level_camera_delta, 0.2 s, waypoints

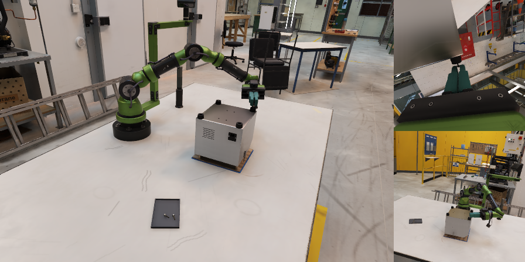R 242 347 979, -14 10 -99, 99 -6 -14, 6. Camera 563, 2 45 90, 100 -5 0

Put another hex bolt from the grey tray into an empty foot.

R500503500500500500494
